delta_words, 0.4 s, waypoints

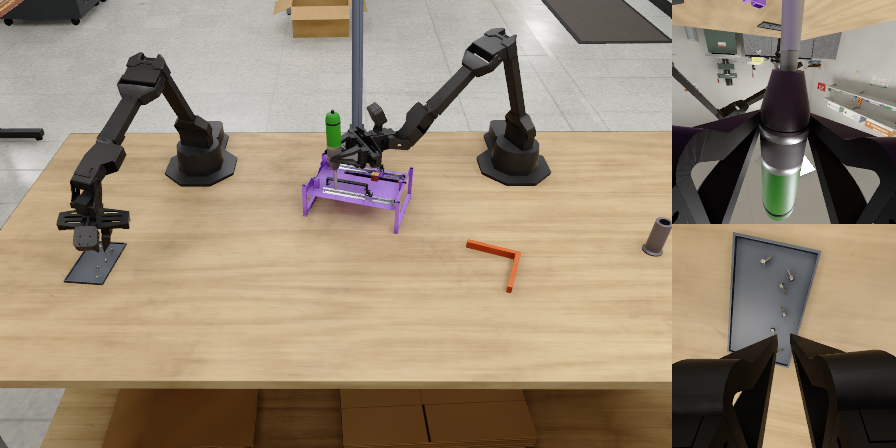R -565 892 1019, -13 99 7, 98 12 17, 11. L -17 763 1224, -92 -3 -39, 39 -2 -92, 36. Camera 956, -1 63 78, 100 1 0

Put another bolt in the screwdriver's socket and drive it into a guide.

R left 23 down 25 near 11 tipnear 4 cw 9 tipright 7 L right 0 tipaway 0 close 10
